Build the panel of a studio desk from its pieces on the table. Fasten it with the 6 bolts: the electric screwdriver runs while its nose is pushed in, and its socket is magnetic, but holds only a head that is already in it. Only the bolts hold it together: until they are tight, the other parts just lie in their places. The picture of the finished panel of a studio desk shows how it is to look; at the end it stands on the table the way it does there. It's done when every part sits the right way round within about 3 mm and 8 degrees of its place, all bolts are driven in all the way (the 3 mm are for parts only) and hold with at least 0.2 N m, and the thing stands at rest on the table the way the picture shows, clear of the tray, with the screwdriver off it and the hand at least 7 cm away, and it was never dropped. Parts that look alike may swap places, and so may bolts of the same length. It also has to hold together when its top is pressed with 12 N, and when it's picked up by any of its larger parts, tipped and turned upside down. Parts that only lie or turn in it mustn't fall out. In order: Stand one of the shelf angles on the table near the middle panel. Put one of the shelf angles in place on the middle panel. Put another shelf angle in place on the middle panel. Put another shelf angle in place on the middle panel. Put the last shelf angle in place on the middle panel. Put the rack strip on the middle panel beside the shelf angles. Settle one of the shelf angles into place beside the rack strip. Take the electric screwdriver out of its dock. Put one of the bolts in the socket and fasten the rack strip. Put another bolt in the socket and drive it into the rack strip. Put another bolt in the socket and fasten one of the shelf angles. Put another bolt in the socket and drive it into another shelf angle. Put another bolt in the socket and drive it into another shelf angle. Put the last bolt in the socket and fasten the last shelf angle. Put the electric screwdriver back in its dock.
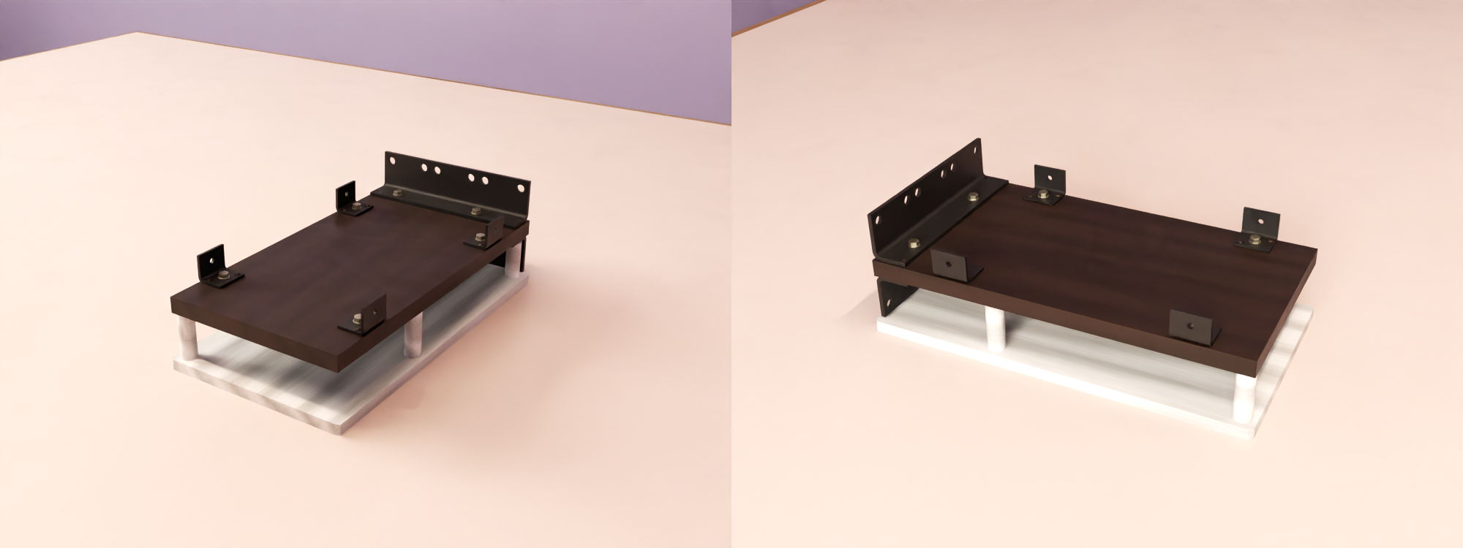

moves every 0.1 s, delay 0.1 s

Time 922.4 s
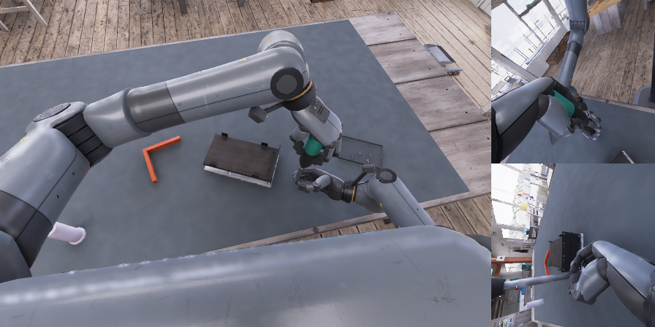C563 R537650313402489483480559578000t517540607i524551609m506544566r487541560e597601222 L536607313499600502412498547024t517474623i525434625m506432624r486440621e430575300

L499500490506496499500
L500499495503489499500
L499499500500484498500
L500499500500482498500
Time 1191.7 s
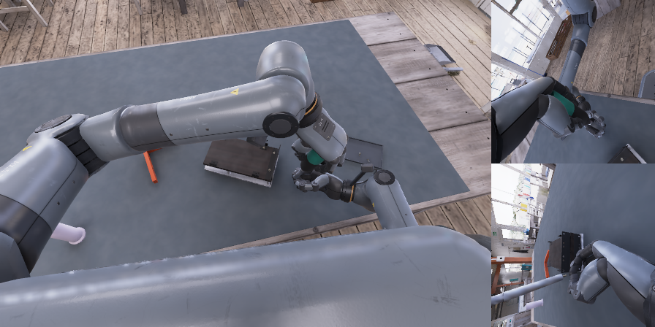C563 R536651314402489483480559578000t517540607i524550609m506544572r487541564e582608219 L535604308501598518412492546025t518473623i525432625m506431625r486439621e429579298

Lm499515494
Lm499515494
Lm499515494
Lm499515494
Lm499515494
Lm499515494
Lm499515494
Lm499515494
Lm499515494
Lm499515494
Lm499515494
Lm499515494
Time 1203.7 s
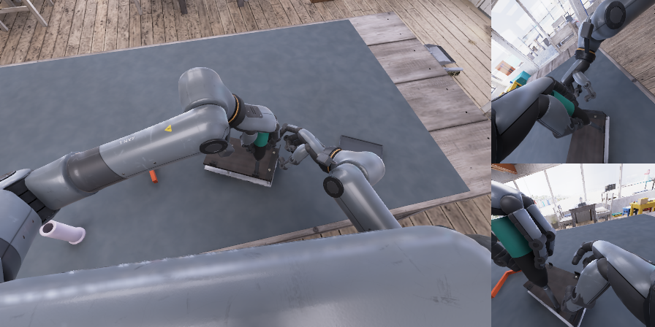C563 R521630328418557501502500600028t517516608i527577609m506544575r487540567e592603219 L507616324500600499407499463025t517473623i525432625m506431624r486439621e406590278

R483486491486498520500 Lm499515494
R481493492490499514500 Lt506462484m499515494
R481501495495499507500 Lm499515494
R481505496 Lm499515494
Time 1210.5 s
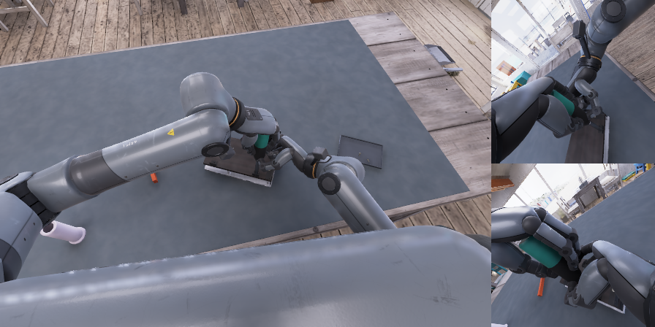C563 R508629323406533491497518598014t517526607i526566609m506545563r486542556e589606221 L508618325500600499407500463025t518473623i525432625m506432624r486439621e406591278

R500501501 Lm499515495
Rt505522491 Lm499515495
Re515494508 Lm499515495
Lm499515494
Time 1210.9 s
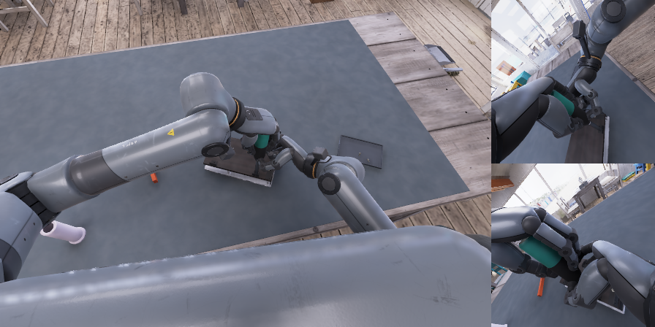C563 R508629323406533491497518598014t517525607i526566609m506545563r486542556e591605223 L508618325500600499407500463025t518473623i525432625m506431624r486439621e406591278

Lm499515494
Lm499515494
Lm499515494
Lt502463484m499515494
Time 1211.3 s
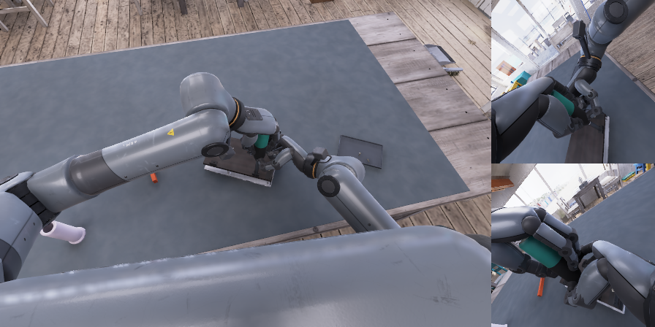C563 R508629323406533491497518598014t517525607i526566609m506545563r486542556e592604223 L508618325500600499407500463025t518473623i525432625m506431624r486439621e406591278

Lm499515494
Lm499515494
Lm499515494
Lm499515494
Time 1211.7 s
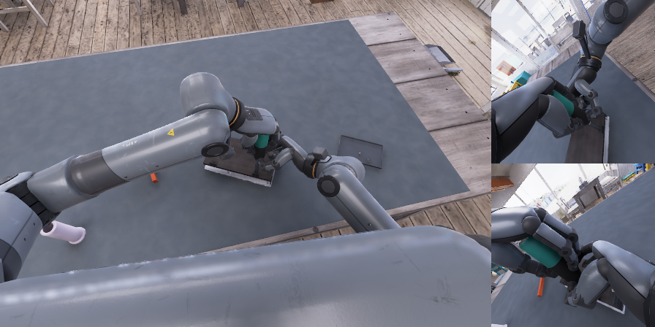C563 R508629323406533491497518598014t517525607i526566609m506545563r486542556e592604223 L507618325500600499407500463025t517473623i525432625m506431624r486439621e406591278

Lm499515494
Lm499515494
Lm499515494
Lm499515494
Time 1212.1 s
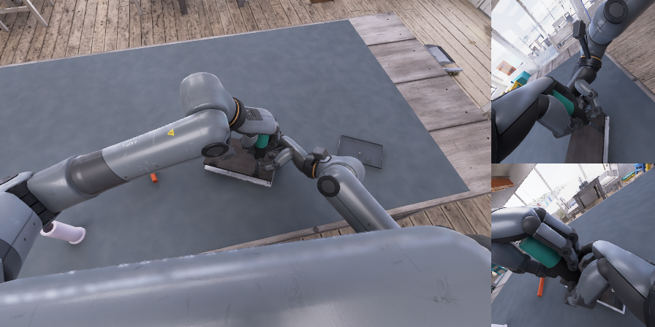C563 R508629323406533491497518598014t517525607i526566609m506545563r486542556e592604223 L507618325500600499407500463025t517473623i525432625m506431624r486439621e406591278

Lm499515494
Lm499515494
Lm499515494
Lm499515494
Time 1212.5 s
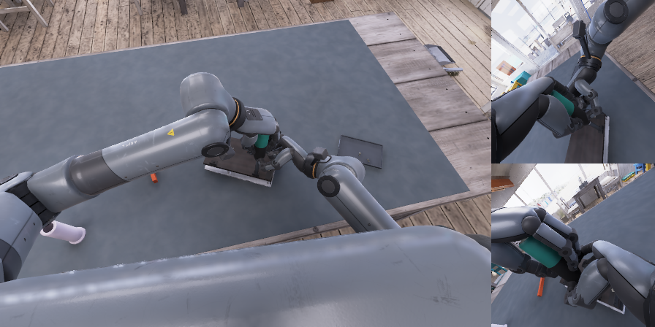C563 R508629323406533491497518598014t517525607i526566609m506545563r486542556e592604223 L507618325500600499407500463025t517473623i525432625m506431624r486439621e406591278

Lt503463484m499515494
Lm499515494
Lm499515494
Lm499515494
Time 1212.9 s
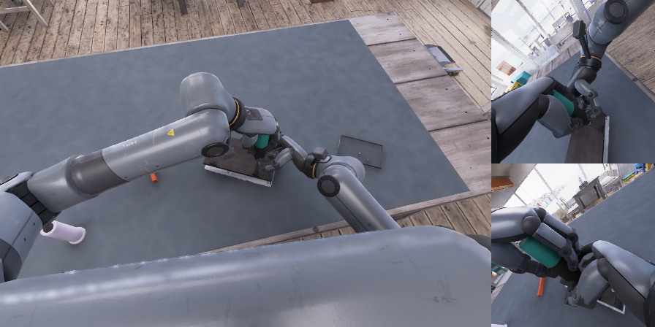C563 R508629323406533491497518598014t517525607i526566609m506545563r486542556e592604223 L507618325500600499407500463025t517473623i525432625m506431624r486439621e406591278

Lm499515494
Lm499515495
Lm499515495
Lm499515494
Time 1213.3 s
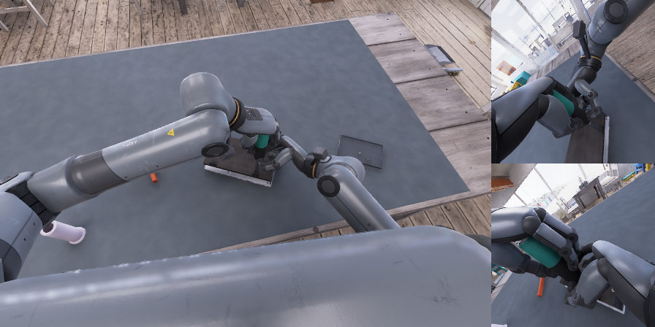C563 R508629323406533491497518598014t517525607i526566609m506545563r486542556e592604223 L507618325500600499407500463025t517473623i525432625m506431624r486439621e406591278

Lm499515494
Lm499515494
Lm499515494
Lm499515494
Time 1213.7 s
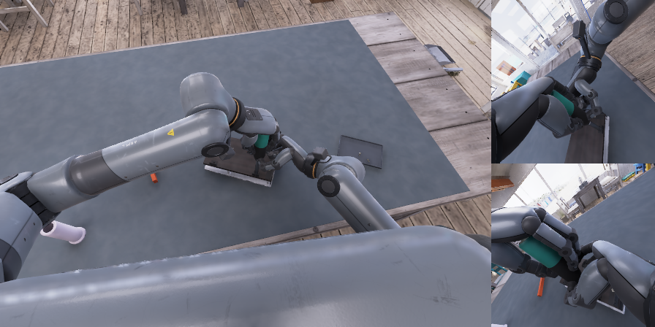C563 R508629323406533491497518598014t517525607i526566609m506545563r486542556e592604223 L507618325500600499407500463025t517473623i525432625m506431624r486439621e406591278

Lm499515494
Rt503514495i499485492 Lm499515494
Rt501502499i500497499 Lm499515494
Rt500499500i500501500 Lm499515494
